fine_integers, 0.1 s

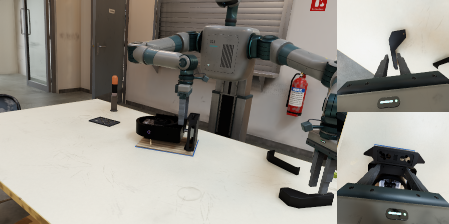R 534 52 128, -1 1 -100, 91 41 0, 91. L 636 639 70, 0 -1 -100, -64 -77 1, 31. Base. Camera 1547 690 475, -79 -56 -26, -60 80 8
53434,5223,12762,-17019,-26268,-117,9097,63610,63878,6973,29508,-10611,-1,3108,0,0,0

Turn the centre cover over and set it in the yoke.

53580,4943,12565,-16981,-26194,-118,8500,63606,63877,6981,29508,-10612,-2,3108,-1,3,2
